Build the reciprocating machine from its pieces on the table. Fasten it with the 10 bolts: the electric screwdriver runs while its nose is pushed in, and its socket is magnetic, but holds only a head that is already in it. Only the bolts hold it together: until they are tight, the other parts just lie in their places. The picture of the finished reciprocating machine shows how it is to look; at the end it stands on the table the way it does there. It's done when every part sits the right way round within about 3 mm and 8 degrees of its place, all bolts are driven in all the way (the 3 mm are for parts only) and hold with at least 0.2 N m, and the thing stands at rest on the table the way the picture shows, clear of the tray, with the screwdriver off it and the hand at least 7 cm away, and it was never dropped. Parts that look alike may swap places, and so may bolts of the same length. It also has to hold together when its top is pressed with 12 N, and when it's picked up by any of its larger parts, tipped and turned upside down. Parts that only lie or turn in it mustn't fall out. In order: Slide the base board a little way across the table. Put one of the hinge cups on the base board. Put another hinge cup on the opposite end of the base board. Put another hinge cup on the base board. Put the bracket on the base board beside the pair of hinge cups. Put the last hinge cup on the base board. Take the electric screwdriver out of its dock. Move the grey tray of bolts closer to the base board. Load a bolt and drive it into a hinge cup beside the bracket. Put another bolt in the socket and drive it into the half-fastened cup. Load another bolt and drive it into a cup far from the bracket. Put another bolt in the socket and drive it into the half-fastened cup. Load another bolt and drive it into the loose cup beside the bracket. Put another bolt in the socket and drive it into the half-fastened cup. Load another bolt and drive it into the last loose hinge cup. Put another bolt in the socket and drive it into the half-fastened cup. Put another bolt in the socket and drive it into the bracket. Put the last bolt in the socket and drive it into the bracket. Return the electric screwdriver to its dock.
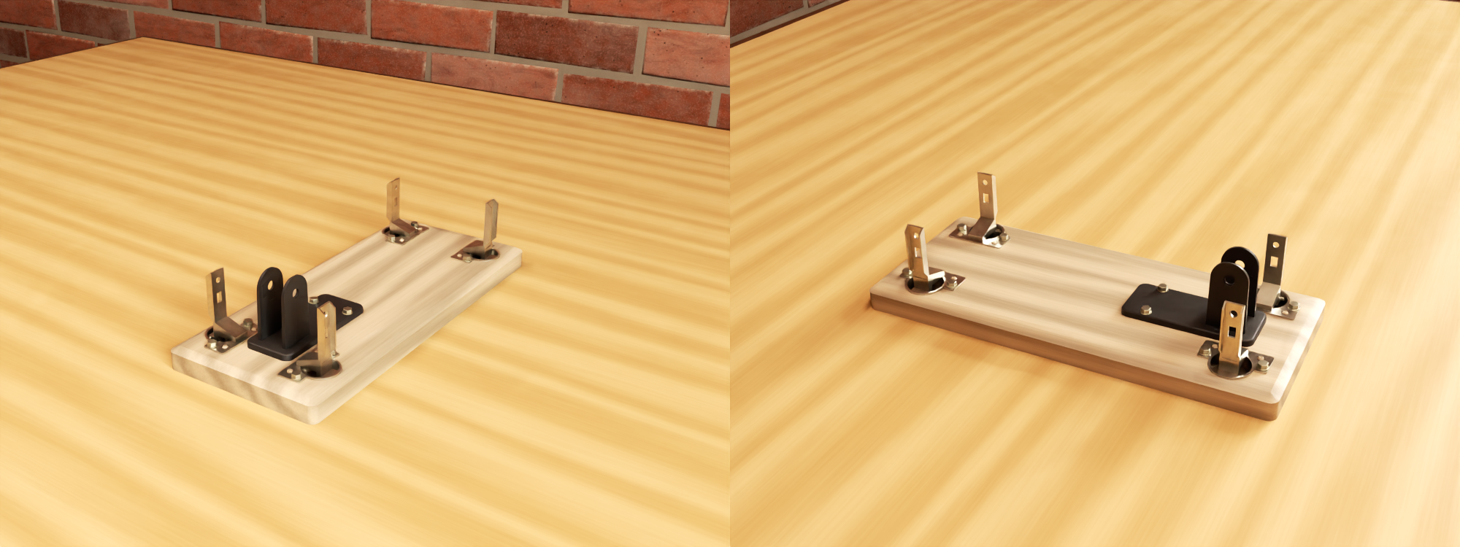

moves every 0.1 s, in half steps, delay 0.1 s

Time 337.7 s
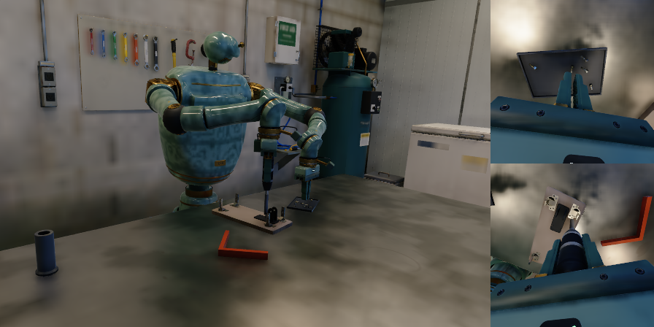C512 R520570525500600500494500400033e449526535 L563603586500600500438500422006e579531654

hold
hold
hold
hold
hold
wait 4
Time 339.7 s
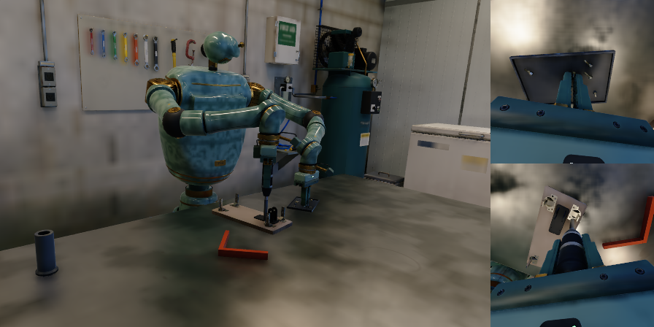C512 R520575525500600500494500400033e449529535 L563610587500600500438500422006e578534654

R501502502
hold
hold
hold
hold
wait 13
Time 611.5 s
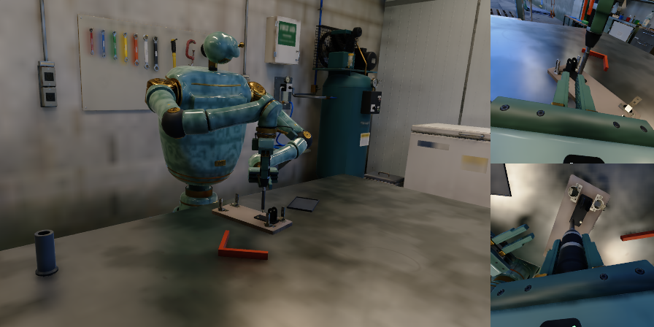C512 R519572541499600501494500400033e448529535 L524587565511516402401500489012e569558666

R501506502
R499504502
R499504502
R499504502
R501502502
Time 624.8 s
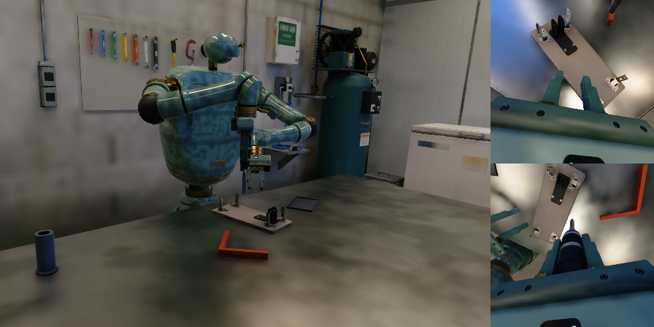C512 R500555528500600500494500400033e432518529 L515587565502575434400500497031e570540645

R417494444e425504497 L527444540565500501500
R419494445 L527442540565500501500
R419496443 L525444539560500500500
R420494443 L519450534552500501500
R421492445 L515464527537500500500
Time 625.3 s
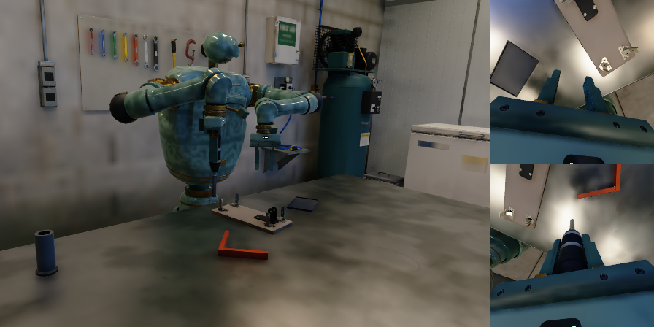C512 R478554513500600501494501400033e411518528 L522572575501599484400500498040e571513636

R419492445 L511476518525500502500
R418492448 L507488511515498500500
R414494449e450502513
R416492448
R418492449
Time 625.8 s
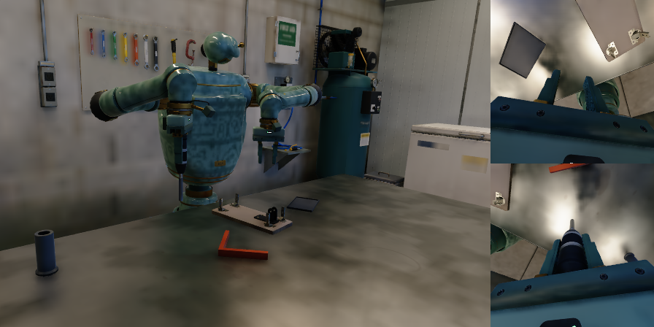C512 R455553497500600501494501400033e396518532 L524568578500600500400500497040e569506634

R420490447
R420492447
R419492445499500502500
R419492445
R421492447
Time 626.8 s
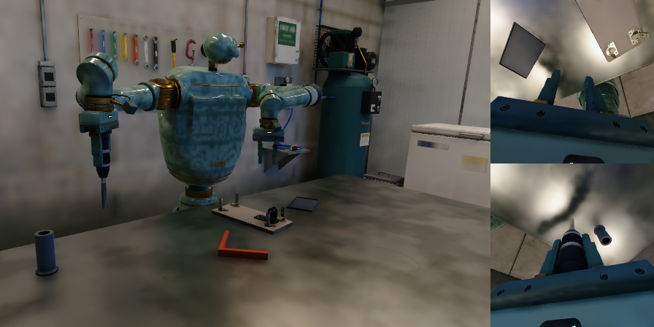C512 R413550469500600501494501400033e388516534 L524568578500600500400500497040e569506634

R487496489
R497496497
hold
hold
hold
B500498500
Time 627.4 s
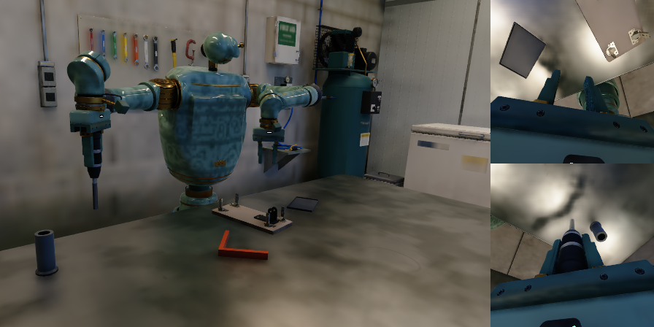C512 R410550466499600500494500400033e390515533 L524568578500600500400500497040e569506634

B500490500
L498498501 B500478500
B500468500
B500462499
B500459499
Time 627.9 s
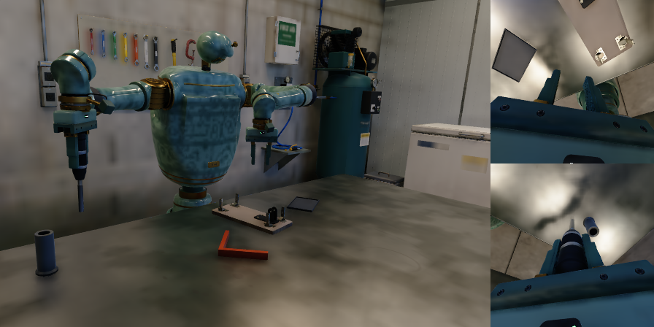C512 R402550459499600500494500400033e383515528 L515568571500600500400500497040e562506628

B500460500
B500465500
B500474500
B500485500
hold
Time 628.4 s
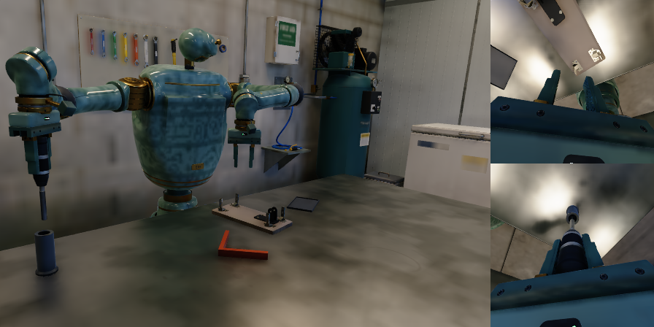C512 R388550447500600500494500400033e368515514 L501568558500600501400500497040e547506614

hold
hold
hold
hold
hold
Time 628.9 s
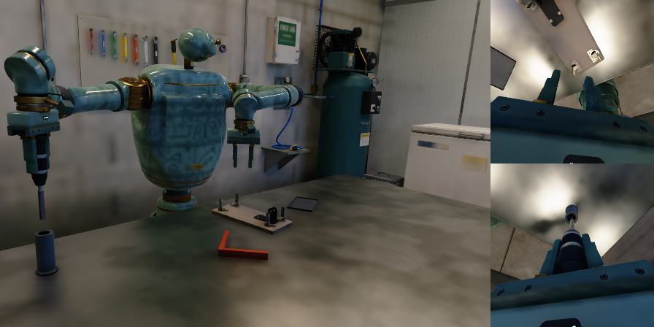C512 R388550447499600500494500400033e368515514 L501568558500600500400500497040e547506614

hold
hold
hold
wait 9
R501502502
R499508502
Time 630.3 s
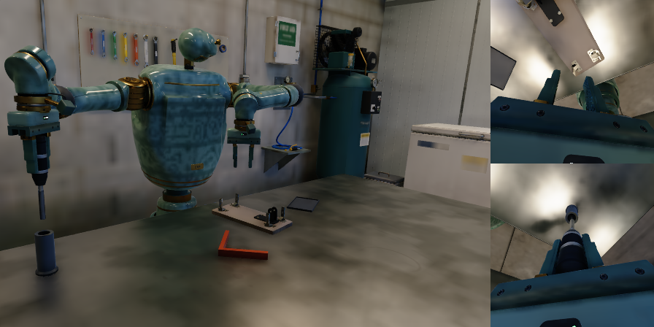C512 R388550447499600500494500400033e368515514 L501568558500600500400500497040e547506614

R499520502
R499534502
R499548502
R499560502
R499564502
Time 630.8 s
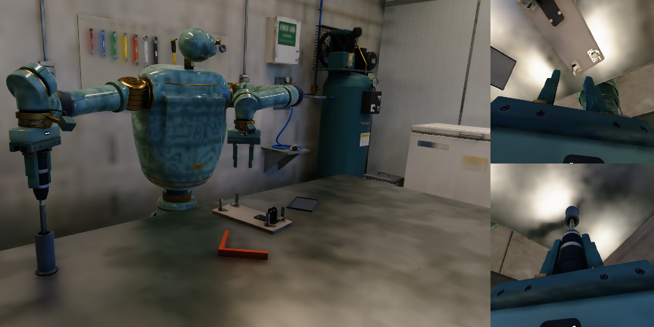C512 R388560447499600500494500400033e366518515 L501568558500600500400500497040e547506614

R499564504
R499554504
R499546502
R499536502
R499526502
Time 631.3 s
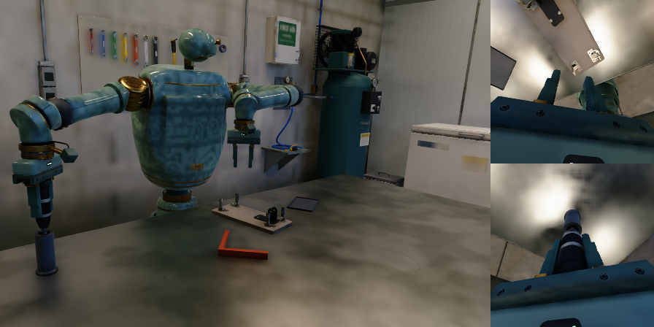C512 R388576448499600500494500400033e364524517 L501568558500600500400500497040e547506614

R500516500
R500510500
R500506500
R501502502
R501500502
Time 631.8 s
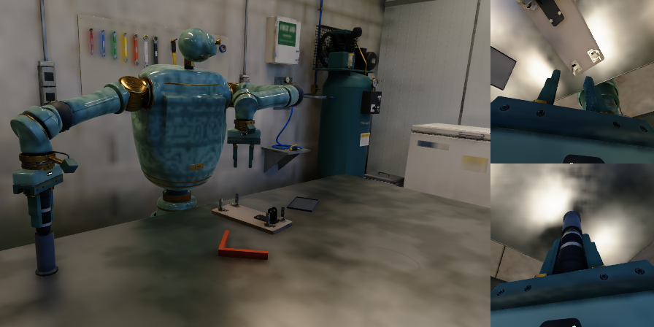C512 R387581447499600500494500400033e365526517 L501568558500600500400500497040e547506614

hold
hold
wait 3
R501500502500500500522
hold
hold
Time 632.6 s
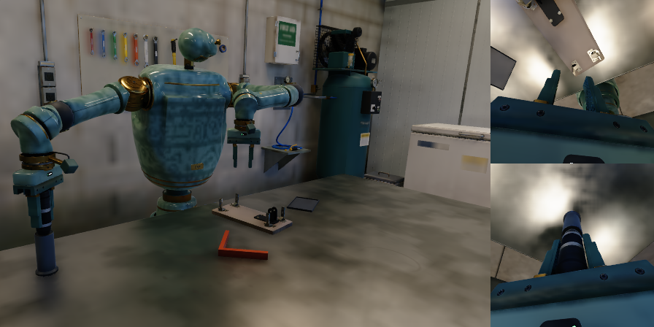C512 R388581448499600500494500400050e365526517 L501568559500600500400500497040e547506614

hold
R498494501
R500484500
R500468500
R499450502
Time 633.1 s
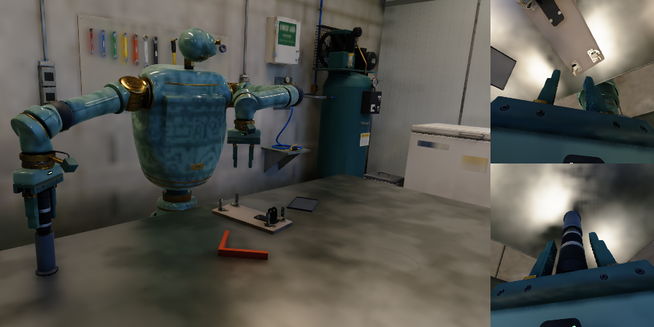C512 R388580448499600500494500400055e365526517 L501568558500600500400500497040e547506614

R498432501
R498420501
R498418501
R501426502
R501442502
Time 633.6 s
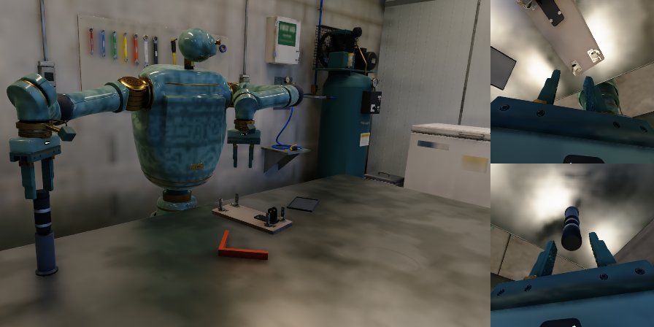C512 R387559447499600500494500400055e365518515 L501568559500600500400500497040e547506614

R502460501
R502478501
hold
hold
hold
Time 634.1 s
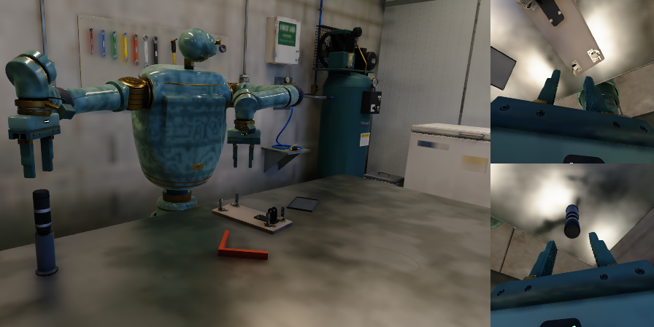C512 R388552448499600500494500400055e366516515 L501568559500600500400500497040e547506614

R500498500
hold
hold
hold
hold
hold
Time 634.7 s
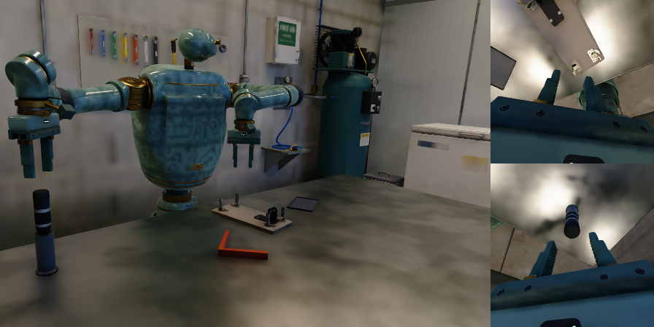C512 R388552447499600500494500400055e367516514 L501568559500600500400500497040e547506614

hold
hold
hold
hold
hold
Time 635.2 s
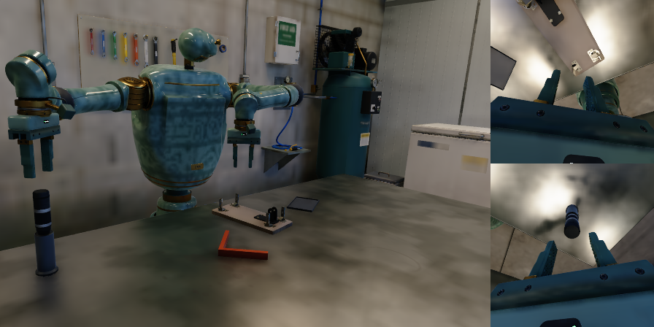C512 R388552447499600500494500400055e367516514 L501568559500600500400500497040e547506614

done
